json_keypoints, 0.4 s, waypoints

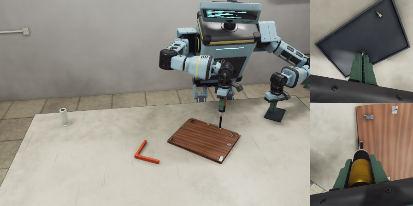R 509 -127 165, 0 1 -100, 87 -50 -1, 35. L 363 241 15, 0 0 -100, 15 -99 0, 2. Base. Camera 1791 -573 995, -85 6 -52, 8 100 -3
{"right": {"points": [509.8, -127.4, 284.6, 485.8, -112.9, 164.7, 533.2, -140.2, 164.4]}, "left": {"points": [363.2, 240.6, 135.0, 364.9, 229.9, 15.0, 361.6, 251.3, 15.0]}, "base": [0.0, 0.0, 0.000]}

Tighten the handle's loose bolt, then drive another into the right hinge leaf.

{"right": {"points": [510.0, -126.9, 288.5, 489.9, -115.7, 168.6, 529.7, -136.1, 168.3]}, "left": {"points": [363.5, 240.6, 134.0, 365.0, 230.7, 14.0, 362.0, 250.5, 14.0]}, "base": [0.1, -0.2, 0.000]}
